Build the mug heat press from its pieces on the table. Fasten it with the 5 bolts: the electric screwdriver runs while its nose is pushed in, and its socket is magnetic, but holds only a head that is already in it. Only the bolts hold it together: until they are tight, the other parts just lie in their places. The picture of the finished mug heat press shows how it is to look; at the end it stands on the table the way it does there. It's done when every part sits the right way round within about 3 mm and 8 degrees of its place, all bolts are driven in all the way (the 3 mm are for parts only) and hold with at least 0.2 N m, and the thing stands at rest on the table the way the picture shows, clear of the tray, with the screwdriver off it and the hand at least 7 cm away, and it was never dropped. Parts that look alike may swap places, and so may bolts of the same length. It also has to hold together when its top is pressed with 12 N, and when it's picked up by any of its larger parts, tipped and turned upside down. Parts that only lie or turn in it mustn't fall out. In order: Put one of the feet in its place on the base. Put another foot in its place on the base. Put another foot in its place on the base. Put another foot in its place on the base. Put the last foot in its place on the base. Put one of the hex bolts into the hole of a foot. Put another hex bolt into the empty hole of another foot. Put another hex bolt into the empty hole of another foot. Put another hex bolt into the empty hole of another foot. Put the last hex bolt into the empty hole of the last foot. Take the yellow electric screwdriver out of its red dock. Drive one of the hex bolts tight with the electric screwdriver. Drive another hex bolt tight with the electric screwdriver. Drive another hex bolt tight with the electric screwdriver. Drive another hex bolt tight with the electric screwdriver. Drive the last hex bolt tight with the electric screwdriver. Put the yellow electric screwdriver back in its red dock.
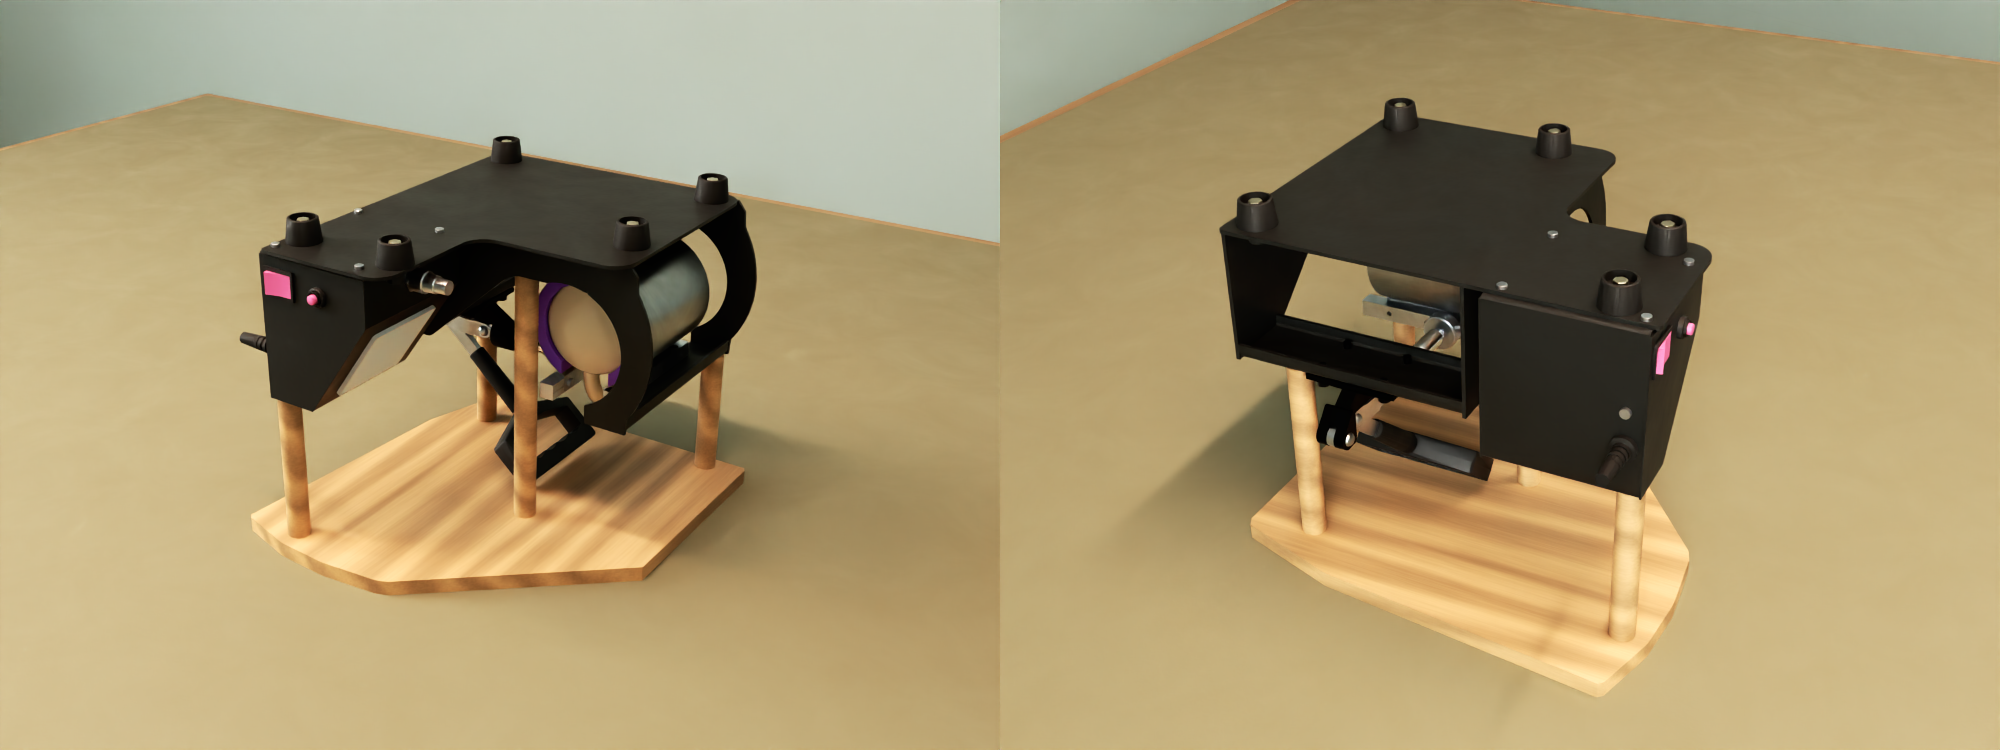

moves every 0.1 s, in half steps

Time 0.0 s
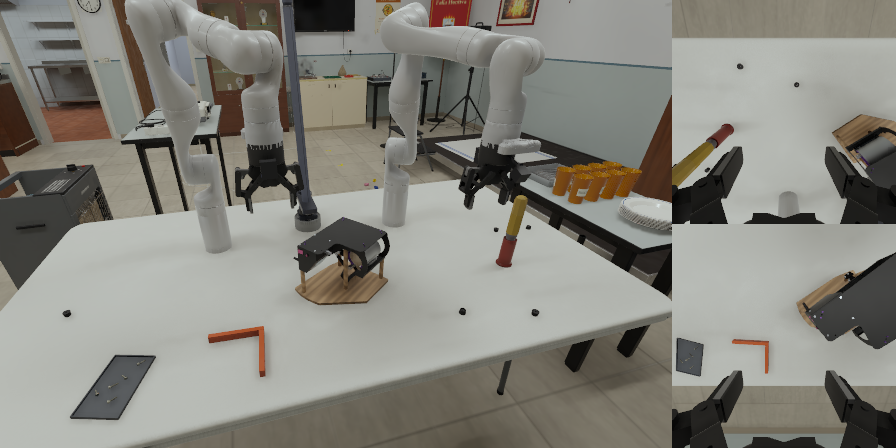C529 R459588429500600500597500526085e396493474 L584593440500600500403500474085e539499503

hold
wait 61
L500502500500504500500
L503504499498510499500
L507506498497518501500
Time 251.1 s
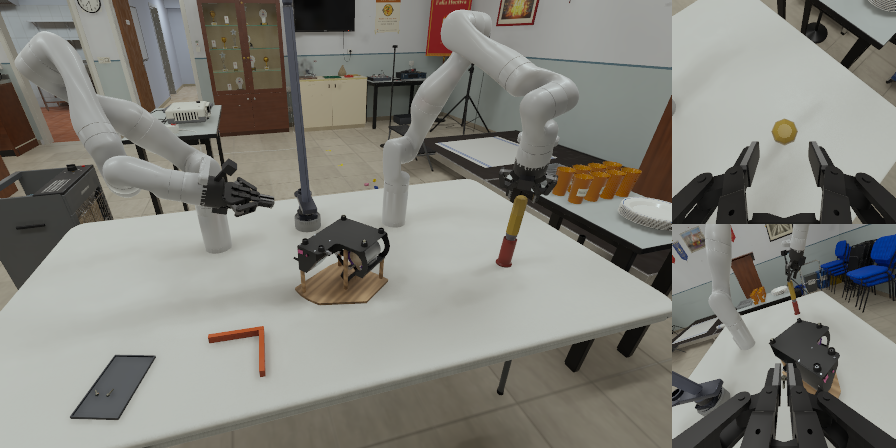C529 R454595451591530527520525405006e333516461 L625603475525587544587500450055e579501507

R580542474474494471500
R574546472475494474500
R558550474480496480500
R542552483484498486500
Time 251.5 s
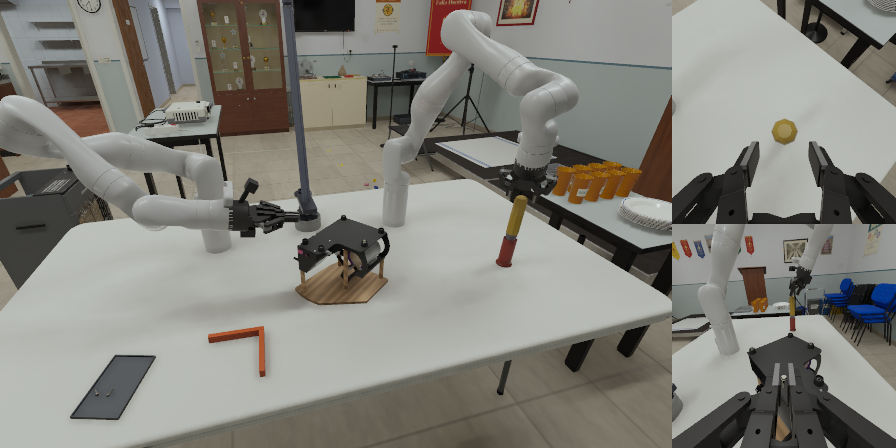C529 R469604446594517528528504404006e330546435 L625603475525587544587500450055e579501507

R523546489491500490500
R510534495
R501520498
R500508500
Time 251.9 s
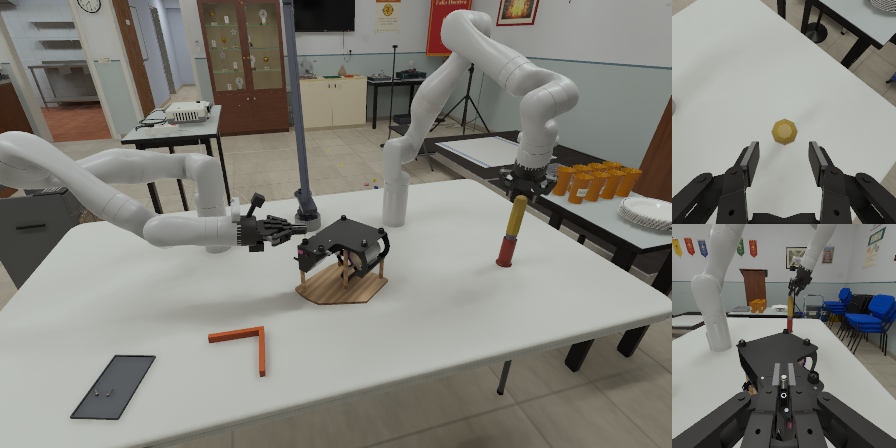C529 R472611445595514528528499404006e329559428 L625603475525587543587500450055e579501507

hold
hold
hold
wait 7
R500502500
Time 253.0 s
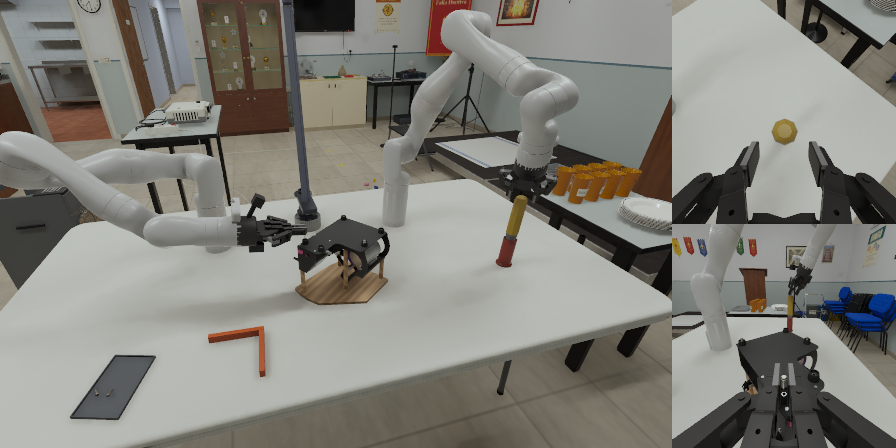C529 R472611445595514528528499404006e329559428 L625603475525587543587500450055e579501507

R500506500
R500508500
R501508498
R501506498
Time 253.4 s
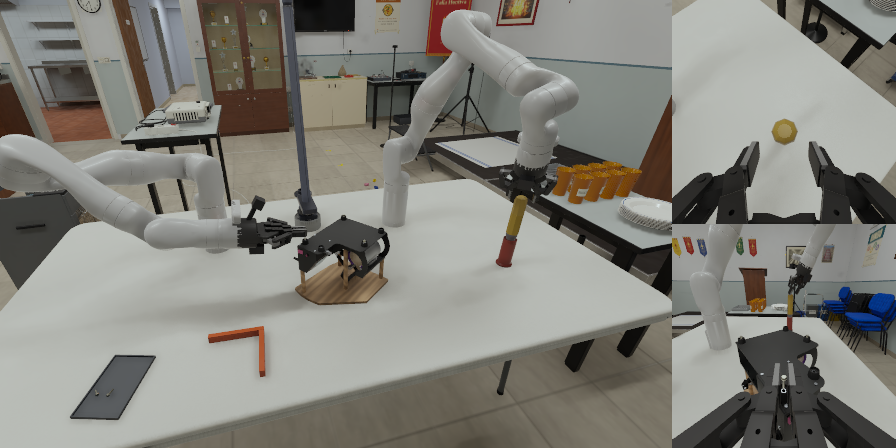C529 R472613445595514528528499404006e329560428 L625603475525587543587500450055e579501507

R500504500
hold
R500502500
hold
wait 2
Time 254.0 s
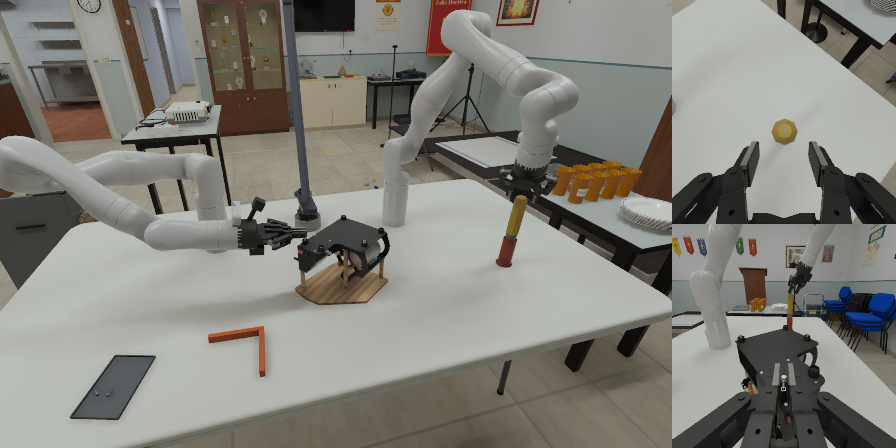C529 R472613445595514528528499404006e329561427 L625603475525587543587500450055e579501507

Re482526504
hold
hold
hold
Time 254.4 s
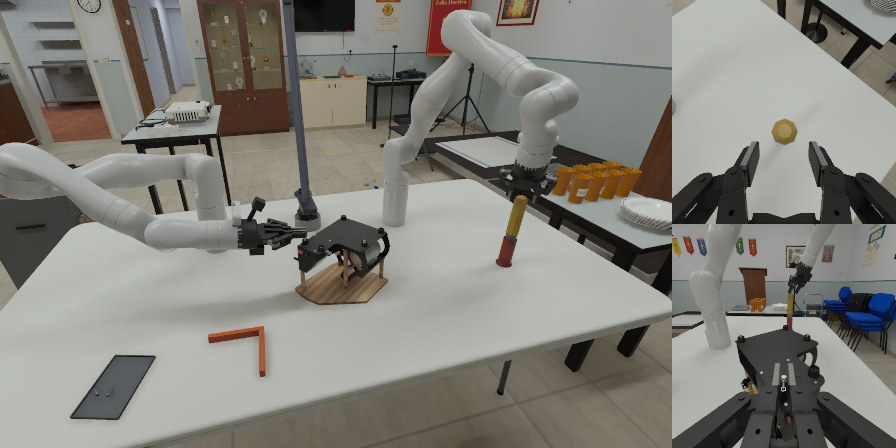C529 R472613445595514528528499404006e327565428 L625603475525587543587500450055e579501507

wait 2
R500500500502500501500
R500500500504500501500
R500502500
R500504500
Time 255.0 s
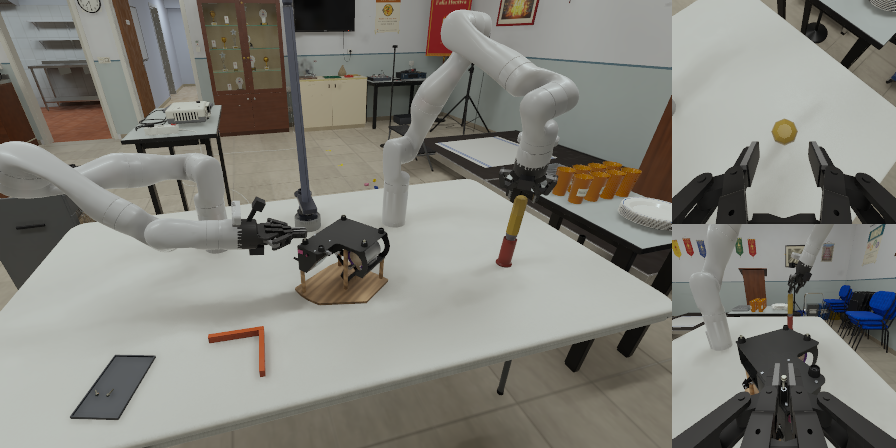C529 R472613445595514528528501404006e327564428 L625603475525587543587500450055e579501507

R500504500
R500504500
R500506500
hold
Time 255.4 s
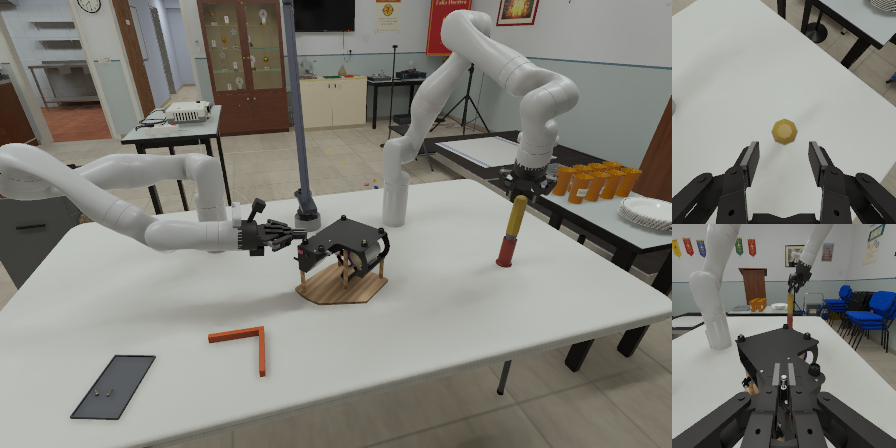C529 R472614445595514528528501404006e327565427 L625603475525587543587500450055e579501507

R500504500
hold
hold
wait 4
R500502500
